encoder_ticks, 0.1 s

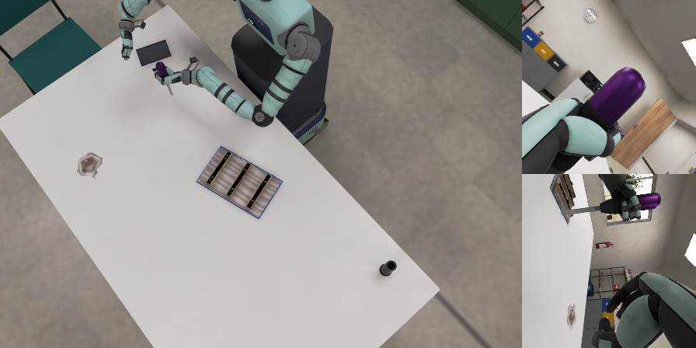R joints 27 64 -9 98 110 -45 -60, 586 -328 204, 69 9 -72, 28 89 37, 3, tips 14 28 91, 15 50 91, 5 37 62. L joints 59 20 -60 100 130 48 -18, 531 -150 275, 26 -96 12, -96 -27 -8, 0, tips 30 -52 87, 16 -29 66, 5 -26 63. Torso joints 221. Base. Camera 829 980 1909, -19 -29 -94, -76 64 -5
2359,2779,1944,3165,3304,1536,1362,3,14,28,91,15,50,91,5,37,62,2715,2280,1365,3182,3527,2593,1845,0,30,-52,87,16,-29,66,5,-26,63,221,0,0,2048

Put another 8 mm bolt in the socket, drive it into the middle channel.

2356,2779,1946,3166,3306,1536,1360,3,14,28,91,15,50,91,5,37,62,2719,2281,1363,3185,3534,2597,1838,0,28,-63,80,16,-37,42,5,-39,45,221,0,-1,2048
